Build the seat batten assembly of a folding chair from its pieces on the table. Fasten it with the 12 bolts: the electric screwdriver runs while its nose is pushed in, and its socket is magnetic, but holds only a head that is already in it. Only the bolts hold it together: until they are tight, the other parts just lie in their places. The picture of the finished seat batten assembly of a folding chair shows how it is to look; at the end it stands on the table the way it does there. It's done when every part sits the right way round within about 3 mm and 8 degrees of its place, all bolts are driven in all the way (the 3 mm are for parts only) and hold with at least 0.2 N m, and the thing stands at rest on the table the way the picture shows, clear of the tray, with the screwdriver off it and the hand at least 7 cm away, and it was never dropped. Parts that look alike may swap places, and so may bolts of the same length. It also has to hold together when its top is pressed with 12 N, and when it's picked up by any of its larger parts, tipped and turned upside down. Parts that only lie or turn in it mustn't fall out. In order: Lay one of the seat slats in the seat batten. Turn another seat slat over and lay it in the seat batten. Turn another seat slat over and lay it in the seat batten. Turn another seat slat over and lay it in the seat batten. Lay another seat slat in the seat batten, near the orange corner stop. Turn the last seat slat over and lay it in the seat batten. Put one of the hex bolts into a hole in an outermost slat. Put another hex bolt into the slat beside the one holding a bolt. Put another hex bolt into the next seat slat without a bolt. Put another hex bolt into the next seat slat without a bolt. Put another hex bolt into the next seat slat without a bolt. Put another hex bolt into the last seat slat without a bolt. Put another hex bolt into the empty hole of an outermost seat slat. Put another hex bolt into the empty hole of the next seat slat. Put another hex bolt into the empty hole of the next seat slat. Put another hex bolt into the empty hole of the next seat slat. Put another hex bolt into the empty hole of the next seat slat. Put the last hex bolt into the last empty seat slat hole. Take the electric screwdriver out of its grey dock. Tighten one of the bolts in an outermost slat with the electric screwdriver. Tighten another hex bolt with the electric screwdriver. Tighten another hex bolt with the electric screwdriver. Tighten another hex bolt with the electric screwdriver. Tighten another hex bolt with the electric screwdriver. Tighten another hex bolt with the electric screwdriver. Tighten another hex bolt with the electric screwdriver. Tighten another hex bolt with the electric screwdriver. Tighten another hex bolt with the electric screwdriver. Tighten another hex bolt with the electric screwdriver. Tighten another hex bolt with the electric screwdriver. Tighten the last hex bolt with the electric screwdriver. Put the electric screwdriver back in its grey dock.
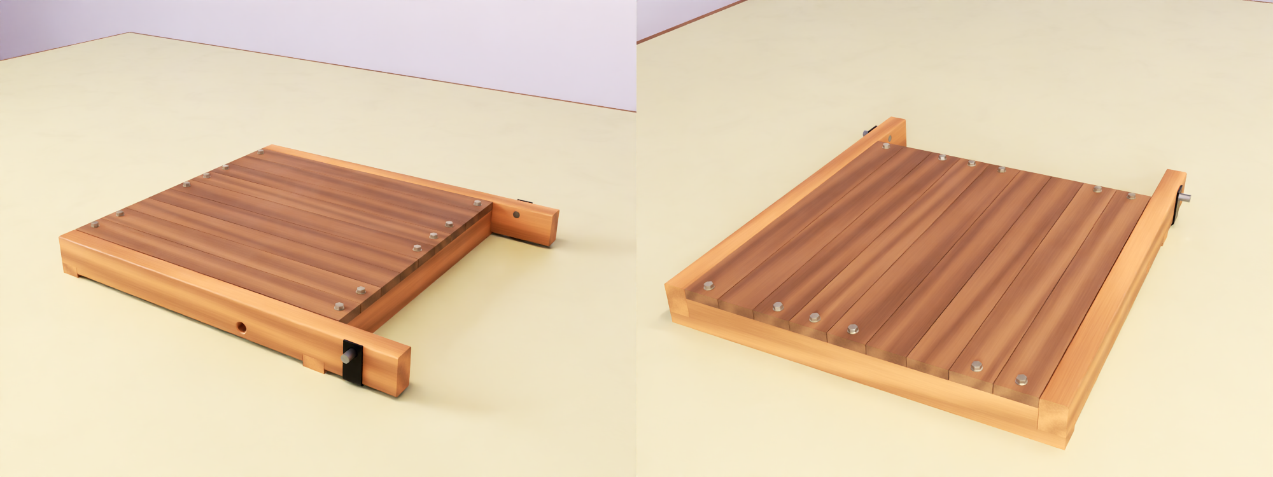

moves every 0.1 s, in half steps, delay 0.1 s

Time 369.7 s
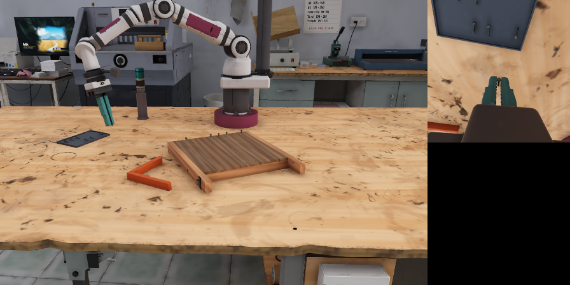C519 R420584535524597491538500592006

R603496457499482498500
R601496458501480497500
R600496456501480497500
R600496456501482497500
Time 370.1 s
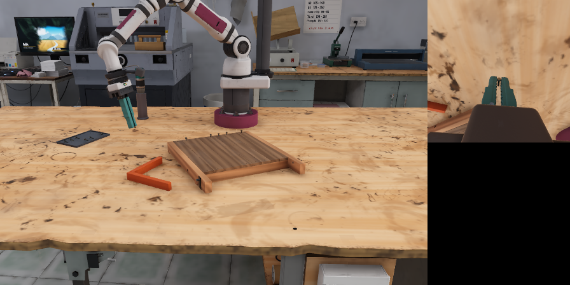C519 R441583526524597494526499597006

R603496457501482497500
R603496457500482496500
R602496455498482497500
R600496456499482498500
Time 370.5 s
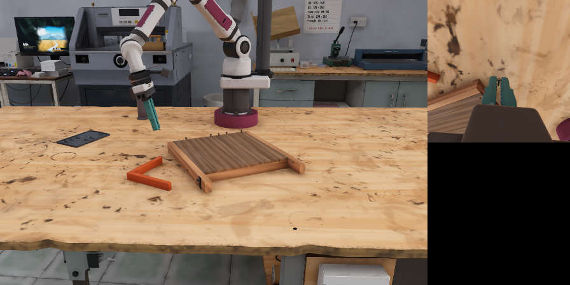C519 R462583517525597498513499599006

R600496456499482498500
R601498458501480497500
R601496458501482497500
R591504462498484497500
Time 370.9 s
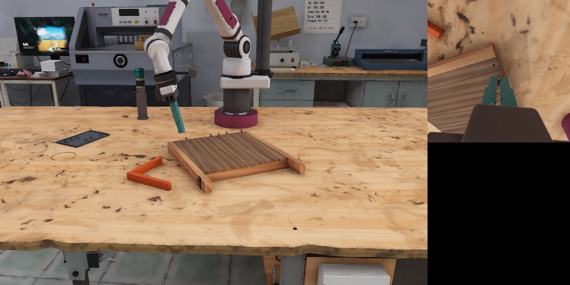C519 R482582509525597502499499600006

R564524471498488497500
R536538483
R516532492499498498500
R505520497
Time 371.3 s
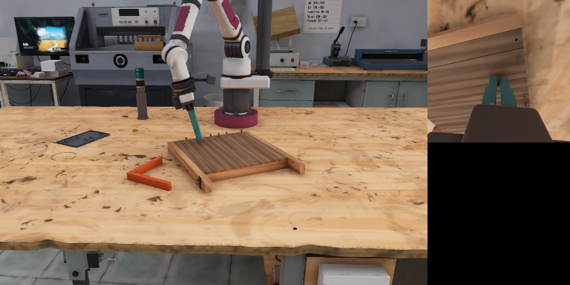C519 R494587504526597503493499600006

hold
R500502500500500500506
hold
hold
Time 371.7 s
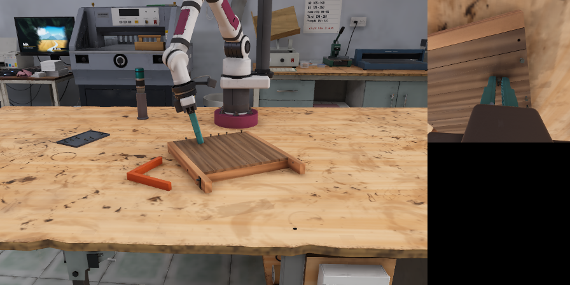C519 R494588504526597503492499600012

hold
hold
hold
hold
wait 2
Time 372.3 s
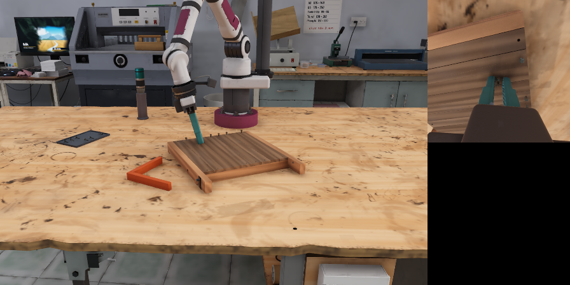C519 R494589504526597503492499600012

hold
hold
hold
hold
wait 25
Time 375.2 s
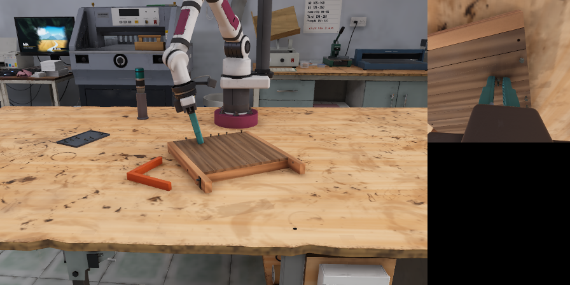C519 R494589504526597503492499600012

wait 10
R500496500501500497500
R500488500500500493500
R497484499501500486500
R497488499502498476500
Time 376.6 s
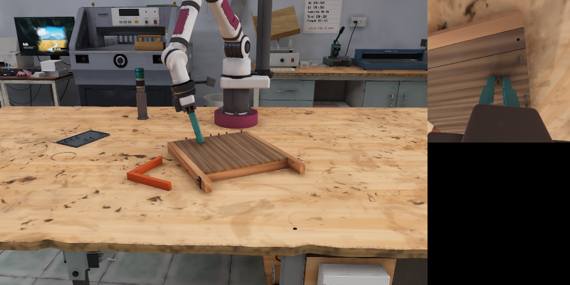C519 R494587504528596503492499600012

R497494499502498468500
R497496499503498466500
R497496499503498466500
R497496499503500466500
